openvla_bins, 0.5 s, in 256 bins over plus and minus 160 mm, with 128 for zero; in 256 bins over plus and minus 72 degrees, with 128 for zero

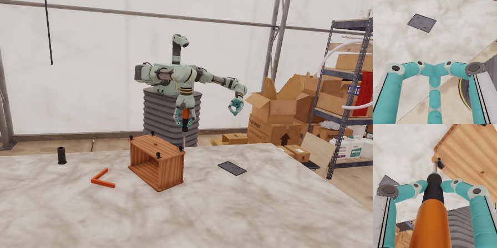R -7 0 1232, -4 94 33, -79 -23 57, 22, tips 0 -21 144, 16 9 144, -15 9 144. L 338 -71 1774, -31 78 -54, -92 -40 -5, 0, tips 0 4 133, 4 -4 133, -5 -3 133. Base. Camera 705, 6 -95 -31

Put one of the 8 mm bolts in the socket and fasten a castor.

128 130 128 128 128 128 12 128 128 128 128 128 128 128 128 128 128 128 128 128 128 128 32 128 128 128 128 128 128 128 128 128 128 128 128
